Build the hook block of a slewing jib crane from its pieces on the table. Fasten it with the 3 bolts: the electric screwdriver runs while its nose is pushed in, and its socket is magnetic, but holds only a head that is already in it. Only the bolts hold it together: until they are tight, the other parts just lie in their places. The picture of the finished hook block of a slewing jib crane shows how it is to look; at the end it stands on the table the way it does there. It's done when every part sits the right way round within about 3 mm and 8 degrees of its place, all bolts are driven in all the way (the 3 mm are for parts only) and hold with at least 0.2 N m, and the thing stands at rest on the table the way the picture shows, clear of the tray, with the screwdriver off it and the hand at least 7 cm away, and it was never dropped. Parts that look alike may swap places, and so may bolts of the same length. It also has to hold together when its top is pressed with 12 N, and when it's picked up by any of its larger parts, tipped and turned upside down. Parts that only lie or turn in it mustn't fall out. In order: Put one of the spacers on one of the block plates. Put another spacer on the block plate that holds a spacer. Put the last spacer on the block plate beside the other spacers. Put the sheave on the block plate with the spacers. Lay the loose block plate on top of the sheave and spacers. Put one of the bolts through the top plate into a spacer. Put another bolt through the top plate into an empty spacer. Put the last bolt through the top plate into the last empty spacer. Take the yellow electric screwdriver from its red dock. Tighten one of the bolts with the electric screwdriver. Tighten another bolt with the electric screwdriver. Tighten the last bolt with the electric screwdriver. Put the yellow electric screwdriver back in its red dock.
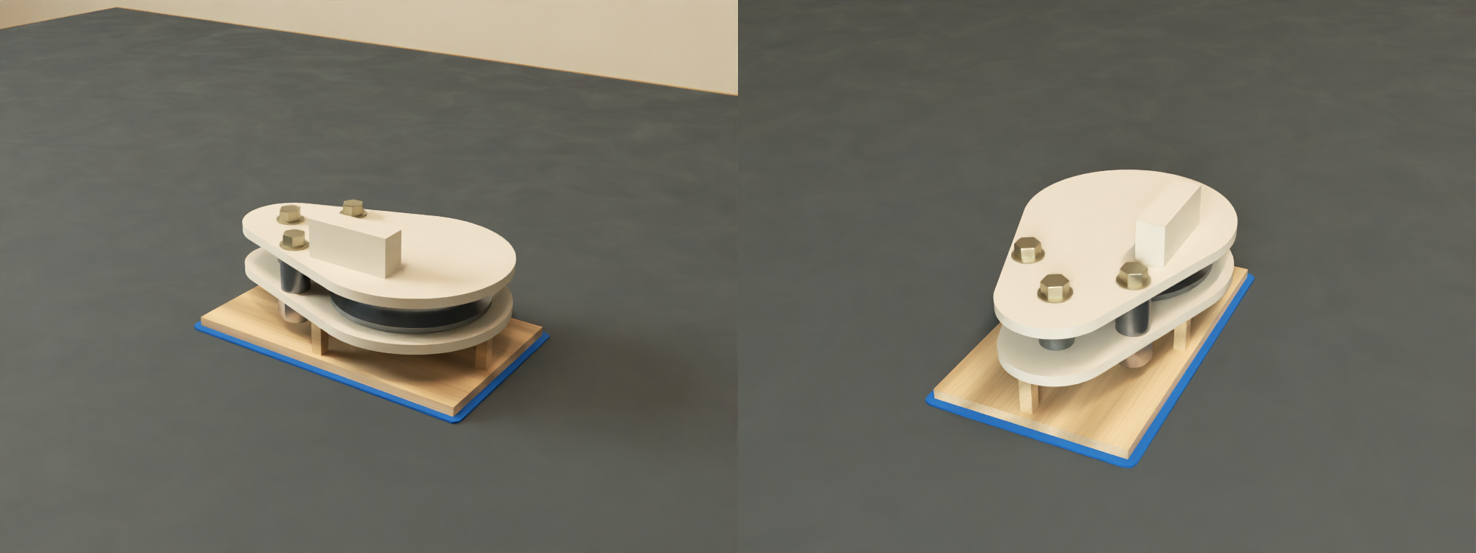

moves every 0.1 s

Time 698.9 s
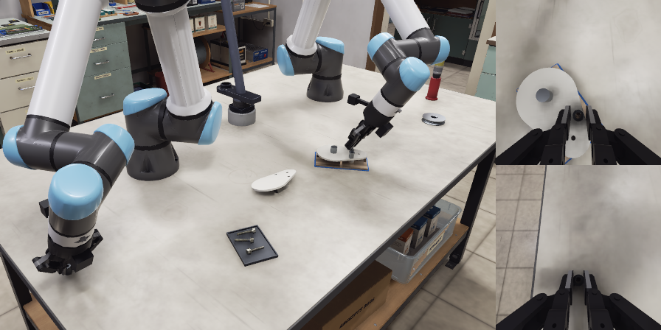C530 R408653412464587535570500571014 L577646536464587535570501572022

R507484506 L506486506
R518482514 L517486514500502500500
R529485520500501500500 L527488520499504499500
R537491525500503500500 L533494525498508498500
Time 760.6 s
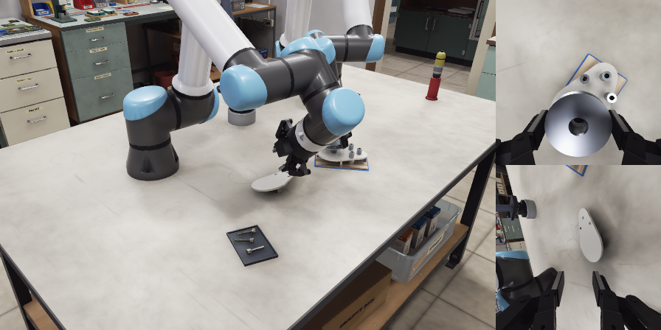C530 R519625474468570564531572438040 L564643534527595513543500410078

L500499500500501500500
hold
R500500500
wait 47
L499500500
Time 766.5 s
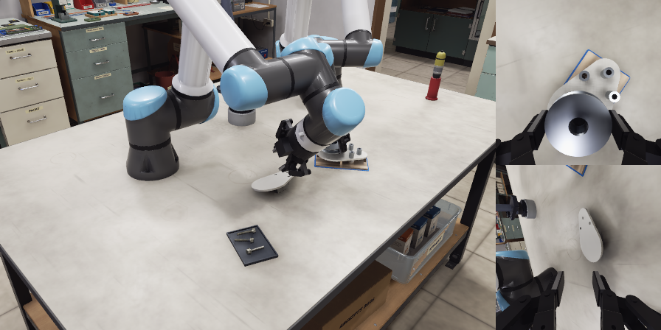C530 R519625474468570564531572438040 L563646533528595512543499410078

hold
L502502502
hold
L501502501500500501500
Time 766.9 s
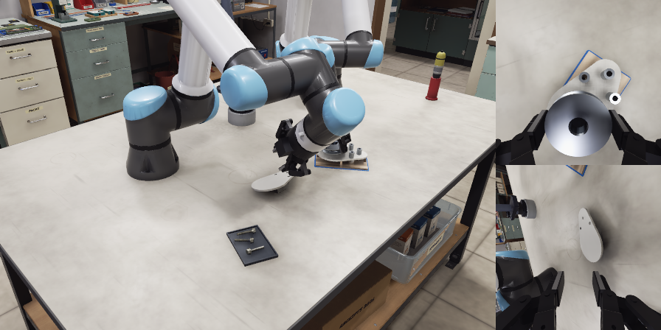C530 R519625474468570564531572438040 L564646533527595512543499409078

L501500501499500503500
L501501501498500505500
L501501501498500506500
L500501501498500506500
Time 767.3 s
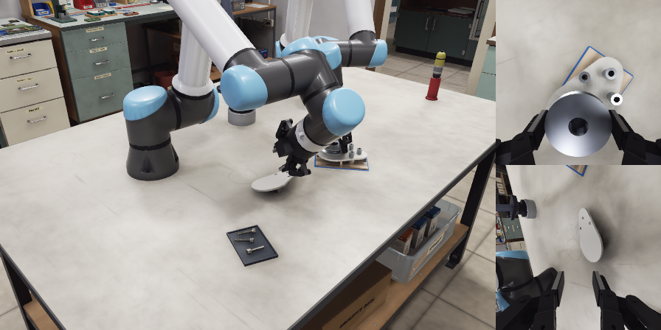C530 R519625474468570564531572438040 L564647533520598509542500409078

L500501501497500506500
L500501501497500506500
L500501501
L499502501
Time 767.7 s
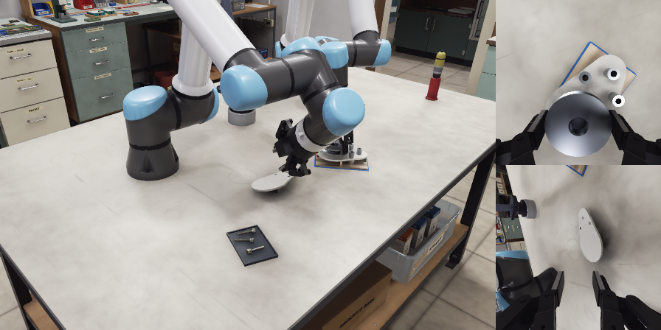C530 R519625474468570564531572438040 L564648533513599506543499410078

L499503501
hold
L499501501501502501500
L500502501501504501500
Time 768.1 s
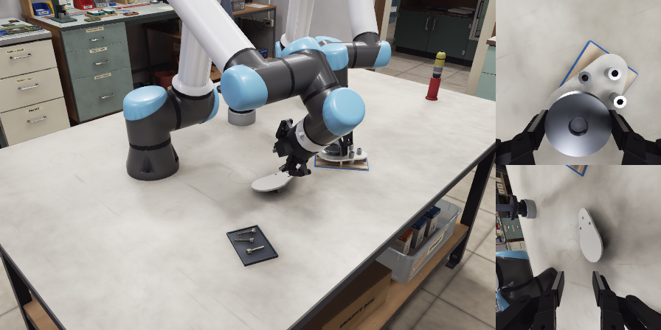C530 R519625474468570564531572438040 L564649533513599506541500409078

L500503501500504500500
L499502500500504500500
L500502501500504500500
L500502501500504500500
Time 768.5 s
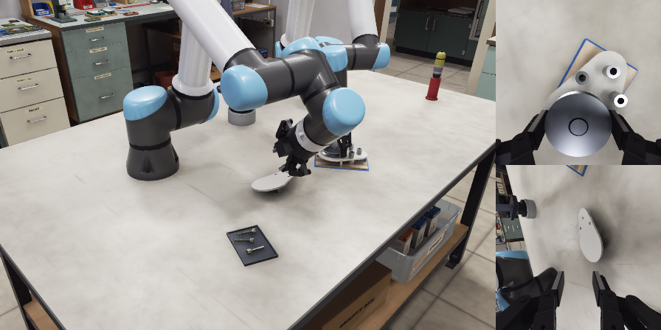C530 R519625474468570564531572438040 L564650533514599505535500406078

L500502501500504500500
L499503501500505500500
L499502501500505500500
L500502501500504500500
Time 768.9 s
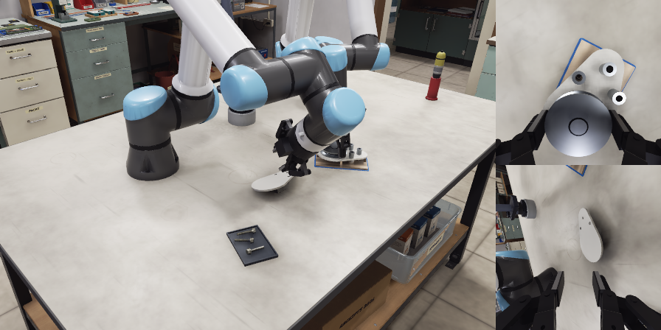C530 R519625474468570564531572438040 L564650533514599504530500405078

hold
hold
hold
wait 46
L500503501501500500514
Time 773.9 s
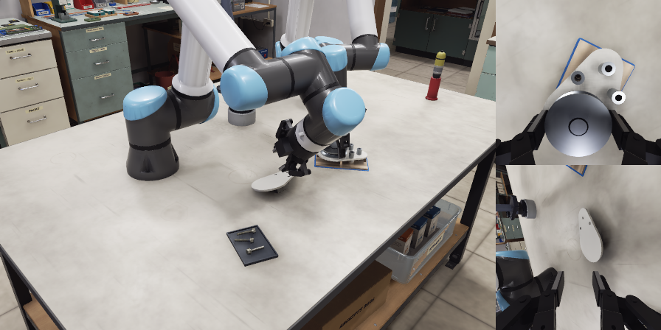C530 R519625474468570564531572438040 L564650533514599504528500404078

hold
L500501500
hold
hold
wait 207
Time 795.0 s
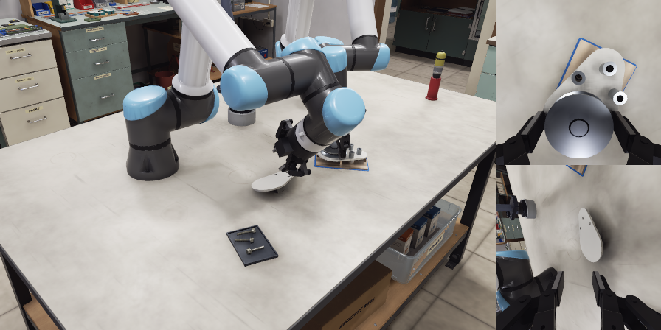C530 R519625474468570564531572438040 L564651533514599505528501404085

R499505501 L499495500
R498512503 L499489499
R497520506 L499480495501501501500
R496526509 L498475491503501504494
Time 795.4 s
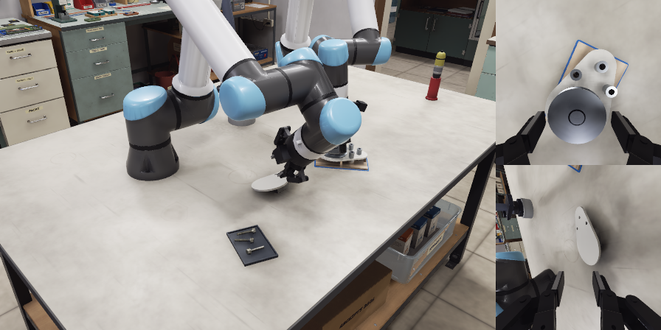C530 R518631476468569565531572438040 L563645532513599505527502404085

R495529510 L496471486505501508500
R496527509 L496471483508502511487
R497521506499500500500 L497472480510502513500
R498515504 L497473477511502515488
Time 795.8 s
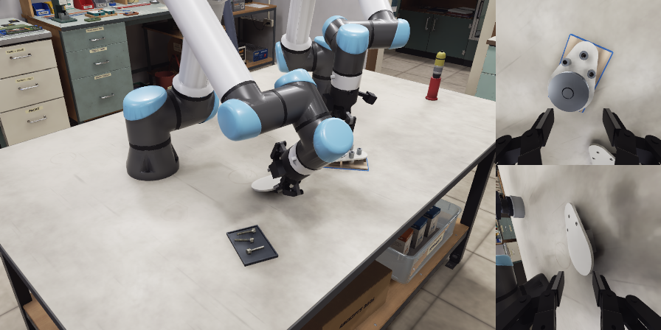C530 R516642479467569564531572438040 L562632524497599517523517404059

R499508502 L496473475511501515500
L495473474510501515488
R500500500 L494473476510501516500
L495472476511501516500
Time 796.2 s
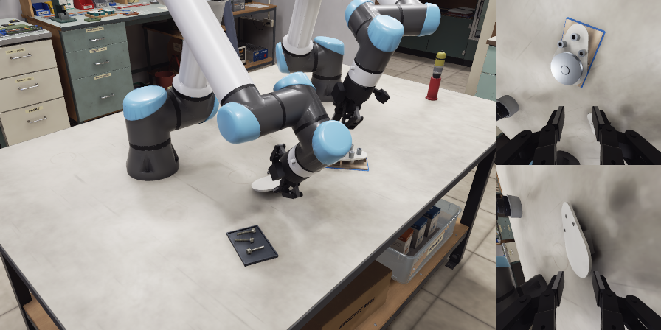C530 R516643480468570564531572438040 L559620513476592531516535408039

L495473477510501515497
L495474477510501515500
L495477478509501514500
L496479481507500511500
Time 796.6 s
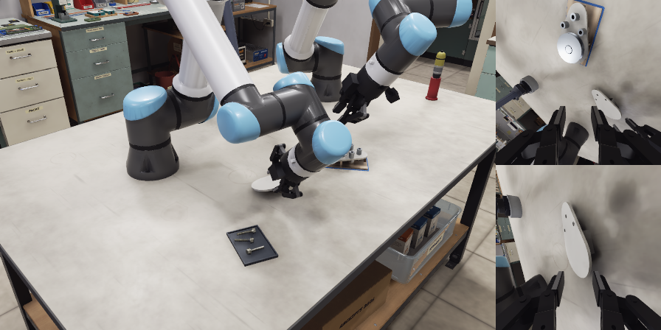C530 R516643480468570564531572438040 L557609504459581542506549413036

L496483485505500507500
L497488488504500504500
L498494493
L499498497501500502500
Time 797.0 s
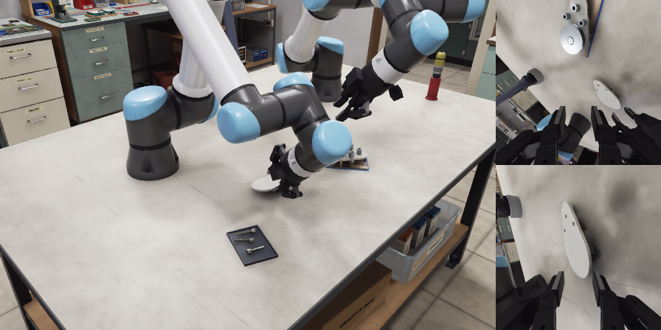C530 R516643480468570564531572438040 L556604499456577545504552415036

hold
hold
hold
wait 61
R500501500
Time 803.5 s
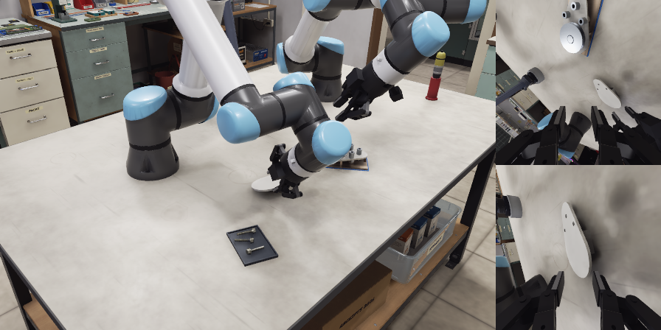C530 R516643480468570564531572438040 L556604499455577546503552415036

R499502501
R498503503
R497504504
R498504504
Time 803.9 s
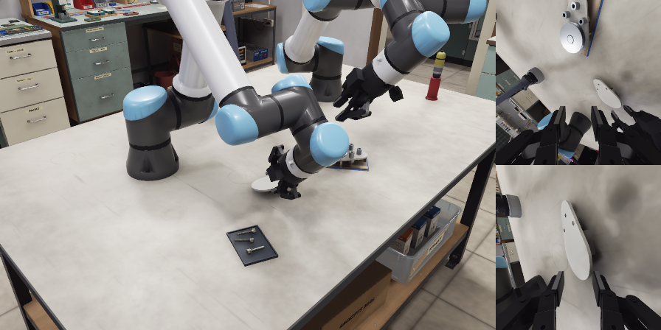C530 R515645481468570564531572438040 L556604499455577546503553415036

R498504503
R498504503
R499504504
R499504504
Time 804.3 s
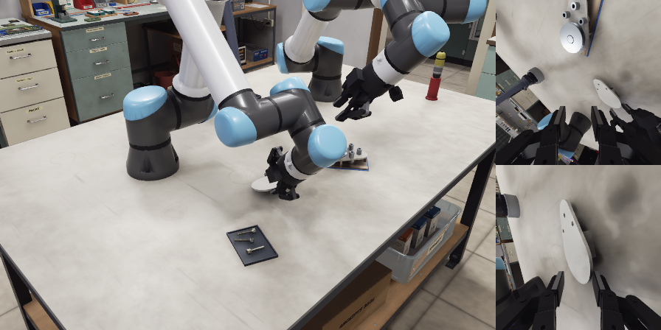C530 R515647483468570564531572438040 L556604499455577546503552415036

R499504503
R499505503
R498505503
R497504504
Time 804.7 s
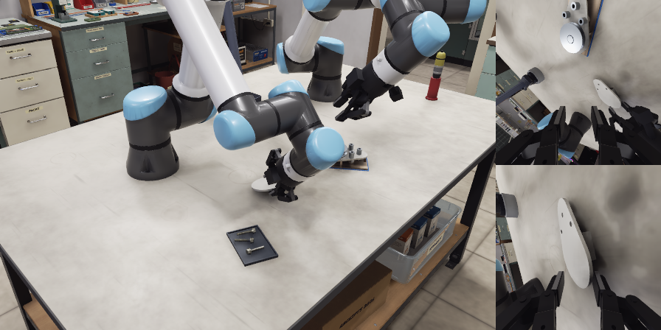C530 R514649484468570564531572438040 L556604499455577546503553415036

R498503504
R498503503
R498503502
R499503502
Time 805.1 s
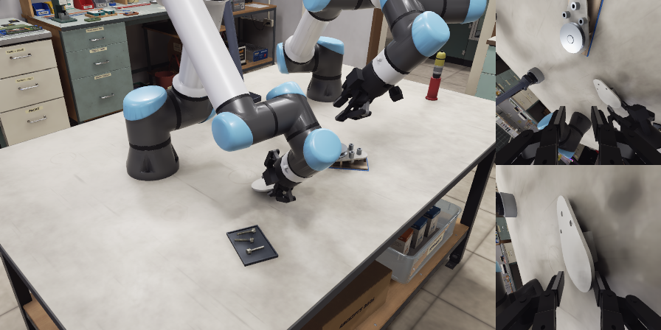C530 R513650485468570564531572438040 L556604499455577546503552415036

hold
hold
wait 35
R500500500500500500497
R500499500
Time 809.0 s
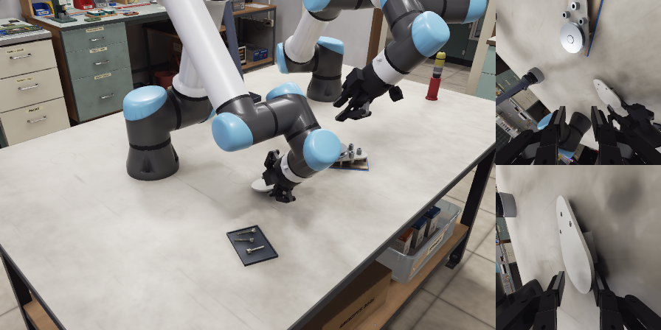C530 R513650486468570564531572438038 L556604499455577546503553415036

R500497501500500500494
R500493501
R500491501500500500494
R499490502499500500500
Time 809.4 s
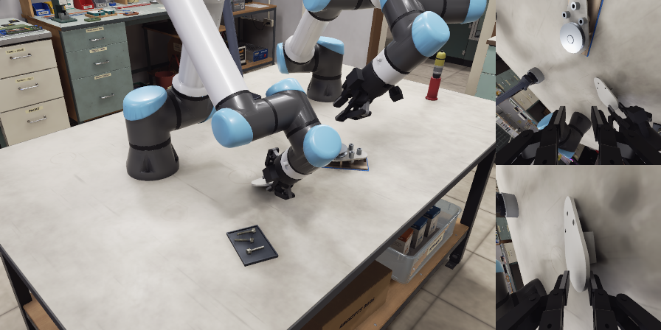C530 R513648486468570564531572438026 L556604499455577546503553415036

R499489504498500499493
R499488506498500499500
R498488508497500498495
R497489508495500497500
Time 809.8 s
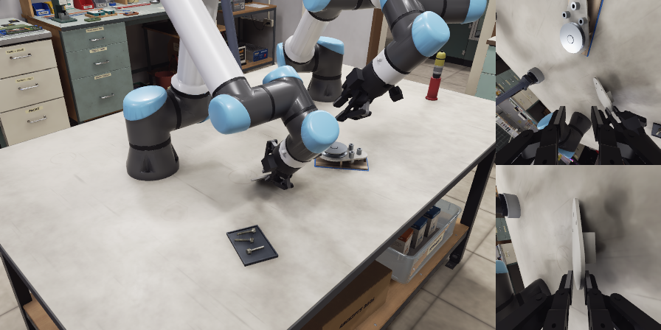C530 R512643488469573561532569435016 L556604499455577546503553415036

R497490508494500497496
R496491509492500496500
R495492510490500495500
R494493511490501494500
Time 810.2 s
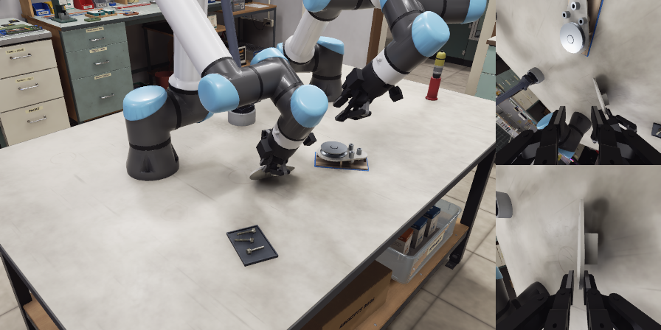C530 R511639492474581552536558427012 L556604499455577546503553415036

R493494510492502493500
R493496510493503490500
R494499509495504488500
R494502507498505487500
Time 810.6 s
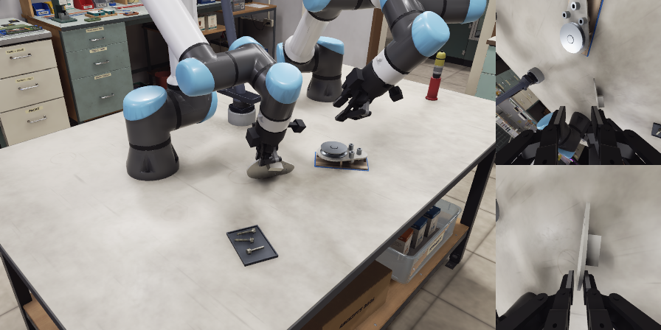C530 R508638497488589544540545420012 L556604499455577546503553415036

R495504505501505488500
R497504502502505490500
R499504500503504492500
hold
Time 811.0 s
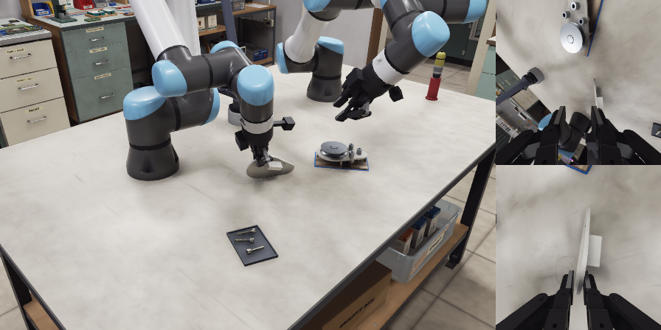C530 R506639498506588547541540418012 L556604499455577546503552415036

hold
R500500500500500500500
R500500500500500500488
hold
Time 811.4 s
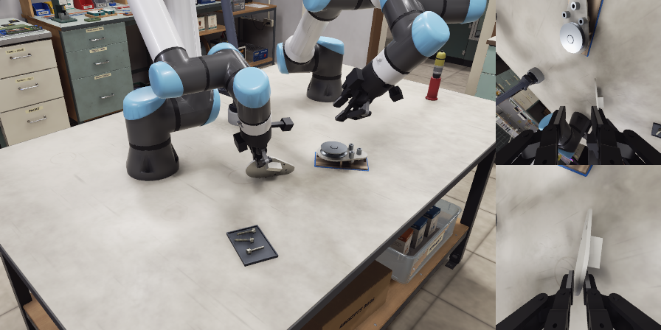C530 R506640498507588547541540418008 L556604499455577546503552415036

hold
hold
hold
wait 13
R500499500
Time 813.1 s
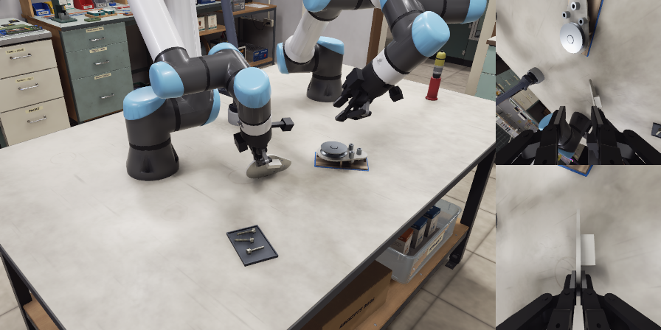C530 R506640498506588547541541418004 L556604499455577546503553415036

R500494500
R501487501499500499500
R503483501496499497500
R505482500492498495500
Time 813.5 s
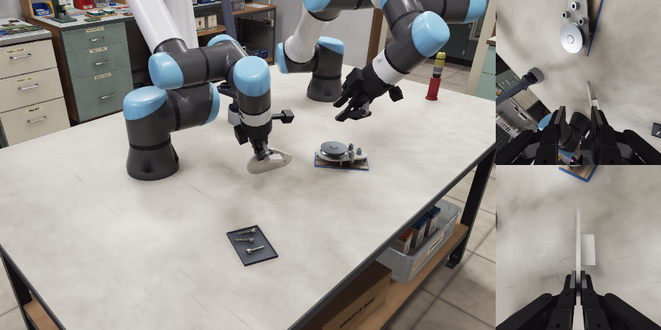C530 R507635498508590542542535417004 L556604499455577546503553415036

R507483500489498492500
R510485501487498491500
R512486502485497490500
R512487502484497491500
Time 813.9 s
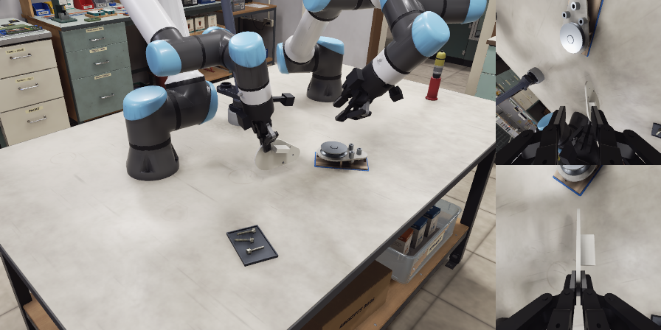C530 R511628499519596523549511413004 L556604499455577546503553415036

R513488502483497491500
R513490503484497491500
R514490503484497491500
R515491503483497491500
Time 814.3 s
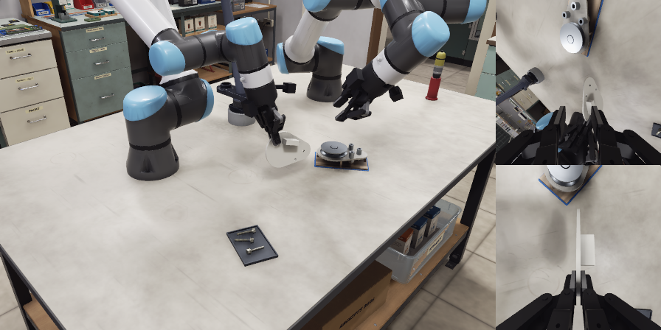C530 R517624500530596499552483416004 L556604499455577546503553415036

R515493503484497492500
R515493503484497492500
R515493503483497492500
R515492503483497492500
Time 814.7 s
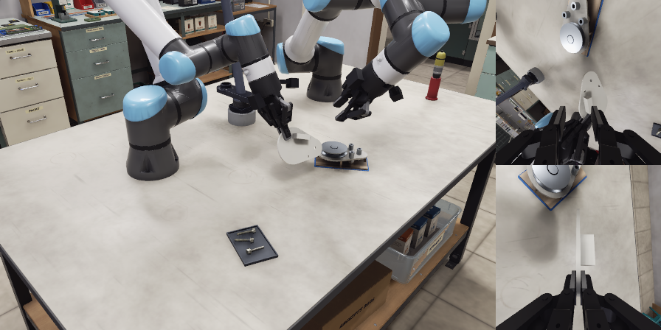C530 R524622501540588477552457426004 L556604499455577546503552415036

R515493503483497492500
R515493503483498493500
R515493504483498493500
R516493504483498493500
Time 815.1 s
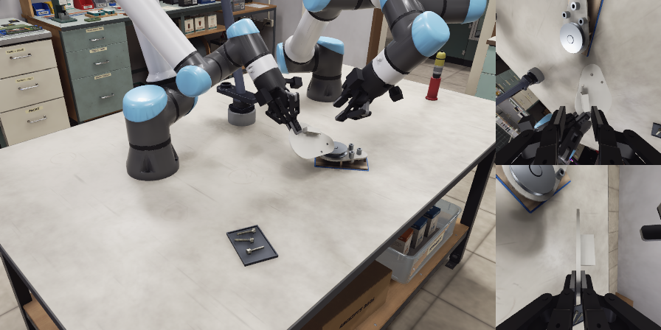C530 R531619503550575457549435442004 L556604499455577546503552415036

R516493503485498494500
R516492503487498496500
R514490500492499497500
R510489497497499498500
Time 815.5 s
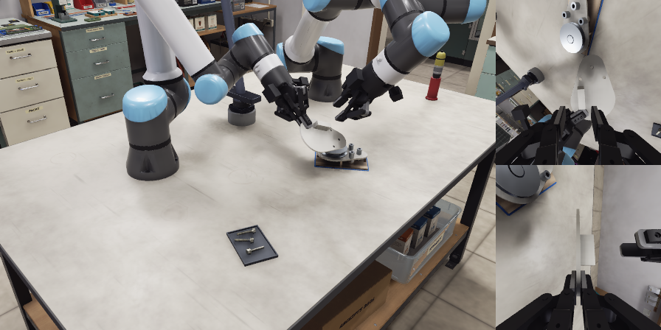C530 R537615503554565446546424454004 L556604499455577546503553415036

R505491497
hold
hold
R500499500499500499500
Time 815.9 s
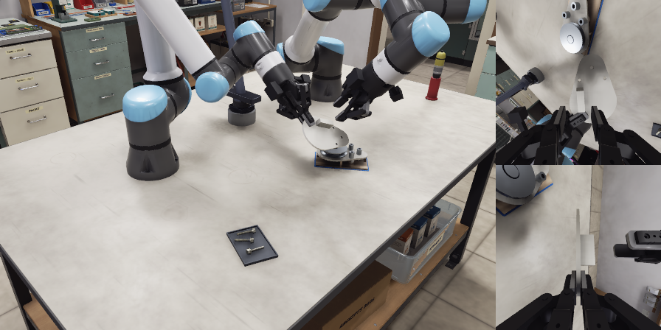C530 R538614503554565447546424455004 L556604499455577546503553415036

R500499500
hold
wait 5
R500499500500500498500
hold
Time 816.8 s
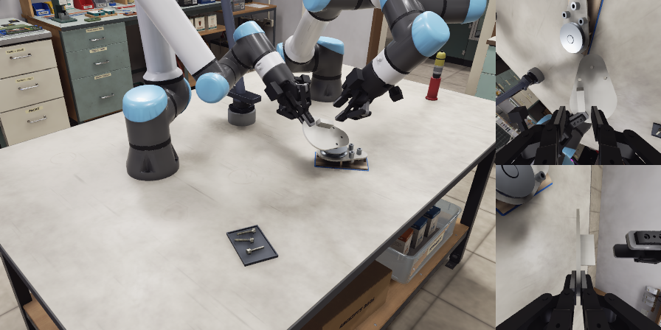C530 R538614503555564446546423455004 L556604499455577546503553415036

hold
hold
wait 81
L499501499501499499500
L498503499502498498500
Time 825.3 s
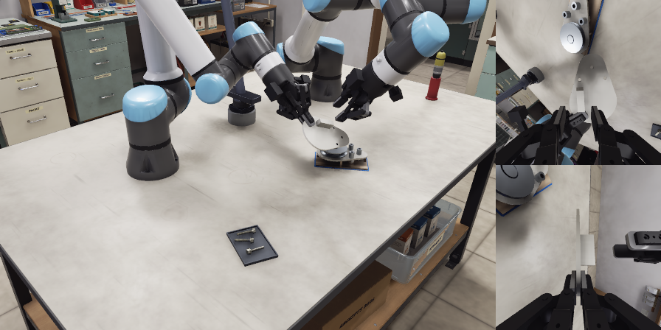C530 R538614503555564446546423455004 L556604499455577546505553416036

L497506499504497498500
L496507499504496498500
L494509502503497498500
L492510506
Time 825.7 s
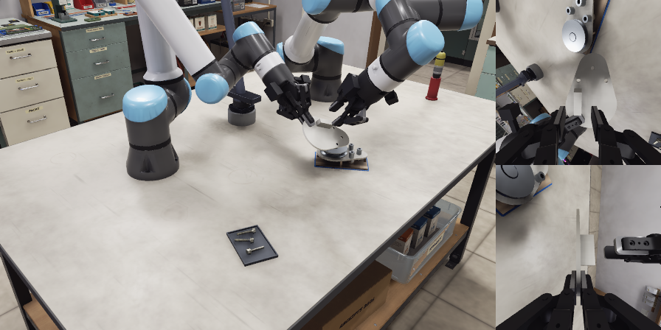C530 R538614503555564446546423455004 L554608499455576548510557419036

L493512508
L494511508
L494510507
L494508505
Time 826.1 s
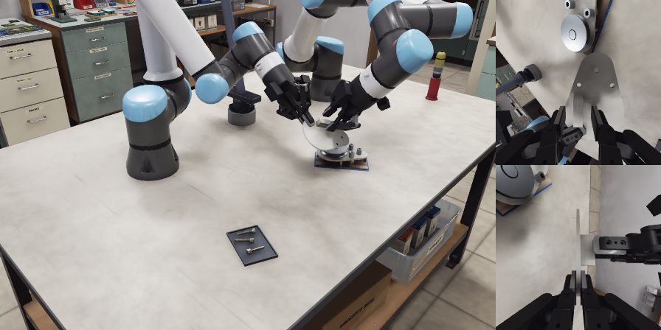C530 R538614502555564446546423455004 L551613503455576548510557419036

L496506504
L498503502
L498501501
hold
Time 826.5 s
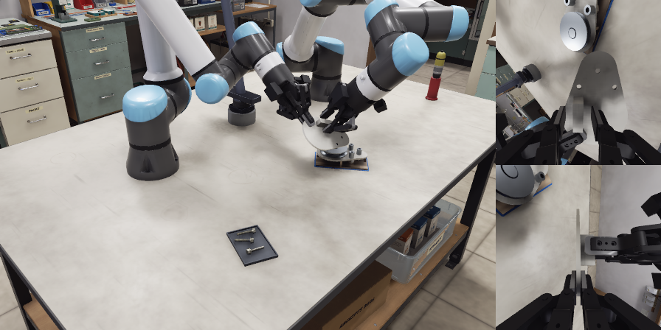C530 R538614503555564446546423455004 L550614504455576548510557419036

L500500500
hold
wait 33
L500500500500500500464
hold
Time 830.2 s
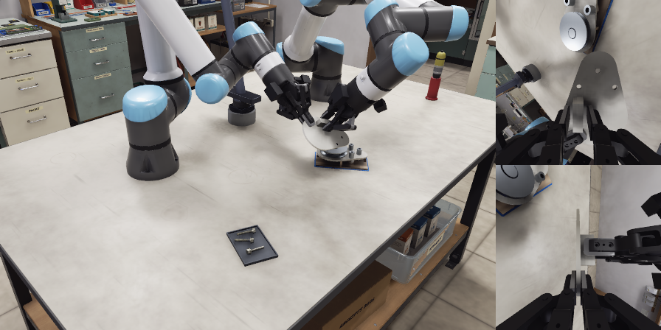C530 R538614503555564446546423455004 L550614504455576548510557419013

hold
hold
hold
hold
hold
hold
hold
hold
hold
hold
hold
L500500500500500500500
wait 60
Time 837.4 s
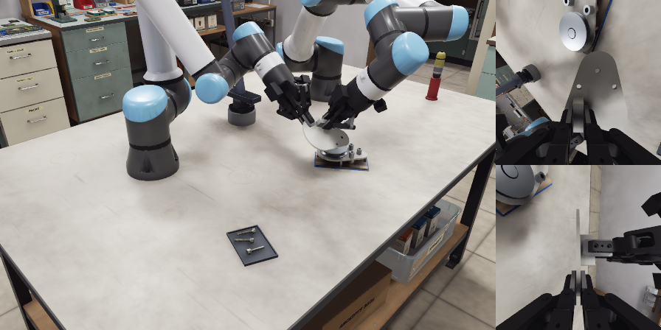C530 R538614502555564447546424455004 L550614504455576547510557418012

R500499500499500500518
hold
hold
hold
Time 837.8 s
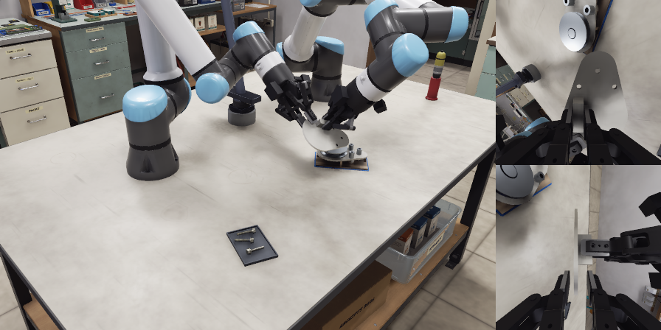C530 R538614503555564446546423455024 L550615504455576548510557419012

R499500501
R495497503
R489493504501501500500
R482493497503502501500
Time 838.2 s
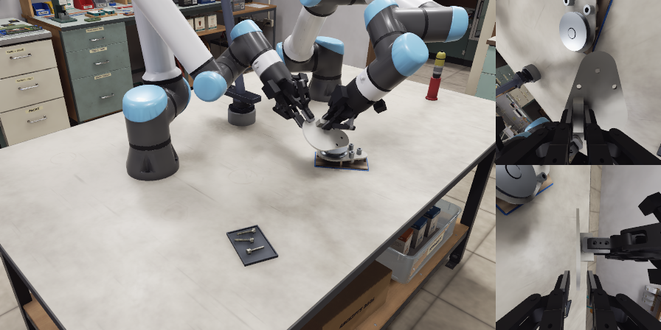C530 R536612504555564446545423455024 L550615504455576548510557418012

R478497488504504502500
R479503481507507503500
R482507476509510503500 L500499501
R485510474510511504500 L503502506499501500500
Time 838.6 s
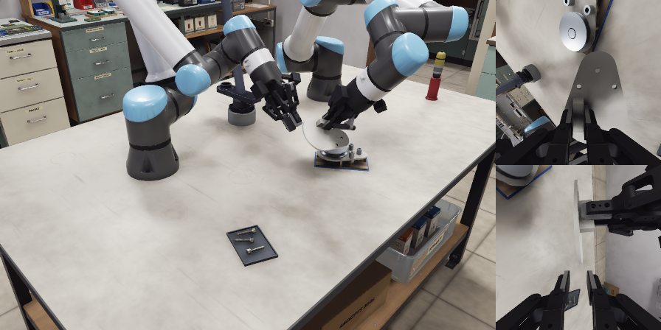C530 R527613496547571448543430443024 L550615504455576548510557418012

R487511474510512505500 L506504513498501499500
R488511475510512506500 L508506517494502497500
R489511475510512506500 L510507520490504495500
R490511475510512506500 L512507522488506493500
